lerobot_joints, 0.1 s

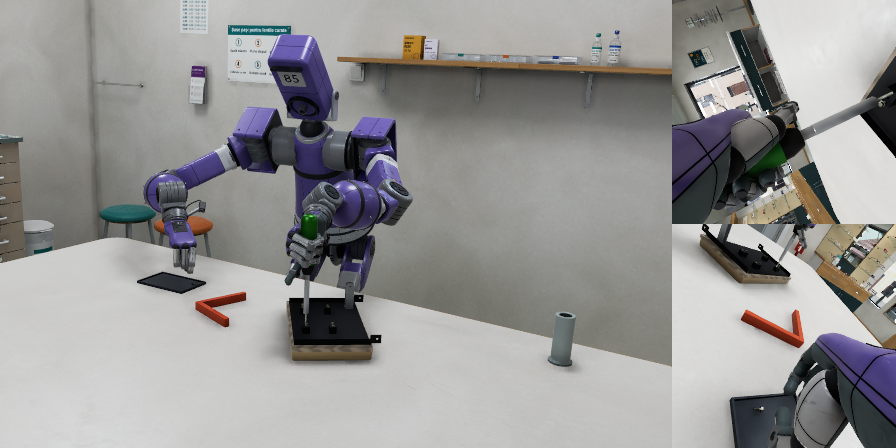R joints 84 48 -53 99 67 -56 -3, 585 -145 793, 7 7 -99, 73 68 10, 6, tips 17 31 106, 18 62 107, 6 43 73, -10 40 66. L joints 103 27 -54 58 11 -45 -31, 825 303 942, 59 73 -33, -75 65 10, 0, tips 66 -95 79, 21 -31 72, 5 -28 60, -10 -25 54. Torso joints 312. Base. Camera 2004 725 1324, -92 -31 -23, -33 94 4
{"right_j1.pos": 84.0, "right_j2.pos": 47.6, "right_j3.pos": -52.7, "right_j4.pos": 99.0, "right_j5.pos": 67.3, "right_j6.pos": -56.2, "right_j7.pos": -2.8, "right_grip.pos": 7, "right_thumb_x.pos": 17.1, "right_thumb_y.pos": 31.2, "right_thumb_z.pos": 106.0, "right_index_x.pos": 17.9, "right_index_y.pos": 62.3, "right_index_z.pos": 107.3, "right_middle_x.pos": 6.5, "right_middle_y.pos": 43.1, "right_middle_z.pos": 73.4, "right_ring_x.pos": -9.9, "right_ring_y.pos": 40.3, "right_ring_z.pos": 65.9, "left_j1.pos": 103.1, "left_j2.pos": 27.4, "left_j3.pos": -54.1, "left_j4.pos": 58.4, "left_j5.pos": 11.4, "left_j6.pos": -44.8, "left_j7.pos": -31.5, "left_grip.pos": 0, "left_thumb_x.pos": 65.7, "left_thumb_y.pos": -95.2, "left_thumb_z.pos": 78.9, "left_index_x.pos": 21.1, "left_index_y.pos": -30.9, "left_index_z.pos": 72.3, "left_middle_x.pos": 5.0, "left_middle_y.pos": -27.7, "left_middle_z.pos": 60.4, "left_ring_x.pos": -10.4, "left_ring_y.pos": -25.3, "left_ring_z.pos": 54.0, "t1.pos": 311.5, "forward.pos": 0.0, "left.pos": 0.0, "turn_left.pos": 0.0}

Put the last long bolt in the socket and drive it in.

{"right_j1.pos": 84.0, "right_j2.pos": 47.6, "right_j3.pos": -52.7, "right_j4.pos": 99.0, "right_j5.pos": 67.3, "right_j6.pos": -56.2, "right_j7.pos": -2.8, "right_grip.pos": 6, "right_thumb_x.pos": 17.2, "right_thumb_y.pos": 31.1, "right_thumb_z.pos": 106.0, "right_index_x.pos": 17.4, "right_index_y.pos": 62.4, "right_index_z.pos": 107.2, "right_middle_x.pos": 6.4, "right_middle_y.pos": 43.2, "right_middle_z.pos": 73.7, "right_ring_x.pos": -9.9, "right_ring_y.pos": 40.5, "right_ring_z.pos": 65.8, "left_j1.pos": 103.0, "left_j2.pos": 27.3, "left_j3.pos": -54.0, "left_j4.pos": 58.1, "left_j5.pos": 11.6, "left_j6.pos": -44.6, "left_j7.pos": -31.5, "left_grip.pos": 0, "left_thumb_x.pos": 64.7, "left_thumb_y.pos": -95.5, "left_thumb_z.pos": 79.8, "left_index_x.pos": 21.7, "left_index_y.pos": -31.1, "left_index_z.pos": 66.1, "left_middle_x.pos": 5.1, "left_middle_y.pos": -31.6, "left_middle_z.pos": 58.7, "left_ring_x.pos": -11.4, "left_ring_y.pos": -28.9, "left_ring_z.pos": 50.5, "t1.pos": 311.5, "forward.pos": 0.0, "left.pos": 0.0, "turn_left.pos": 0.0}
